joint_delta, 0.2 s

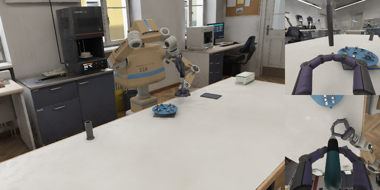R joints 130 1 -105 73 -63 37 14, 451 11 269, 12 34 -93, -94 35 1, 24, tips 0 -19 145, 0 21 146. L joints 49 35 -96 103 32 -6 137, 452 7 92, 61 -79 0, -79 -61 0, 0, tips 0 7 129, 0 -6 130. Torso joints 401. Base. Camera 1536 -1216 643, -75 59 -31, 63 77 -7

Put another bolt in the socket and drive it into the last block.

R501500500499499502499485t500527487i500459476 L505506501512498494491500t500497498i500503499 B500500500
